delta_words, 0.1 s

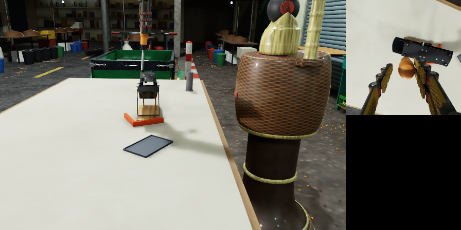R -128 33 1330, 0 100 0, 37 0 -93, 51. Base. Camera 400, 0 31 95, 100 -1 0

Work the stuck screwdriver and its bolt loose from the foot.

R left 1 ccw 2 close 1 B500500500
